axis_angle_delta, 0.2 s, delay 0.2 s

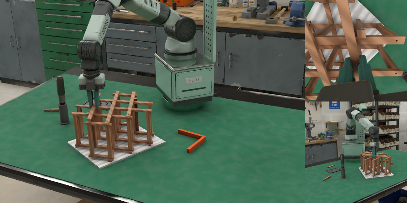R 479 265 188, 0 0 -100, 94 -35 0, 13. Camera 739 1894 896, -27 -88 -40, -95 31 -3

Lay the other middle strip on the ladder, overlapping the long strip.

position: 0.2 -0.2 -0.9; rotation: 0.00 0.00 -1.00 0.5; gripper: 0.0
